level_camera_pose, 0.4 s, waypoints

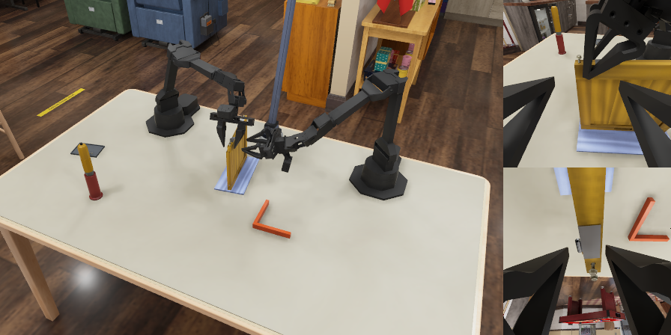R -74 884 1255, -12 89 -44, 96 0 -27, 37. L -10 876 1239, -94 28 21, 24 7 97, 64. Camera 1843, 0 62 79, 100 0 0
R482721564488589456596500473037 L497719560406528521524507597064

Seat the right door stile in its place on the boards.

R481724563487589456596500473037
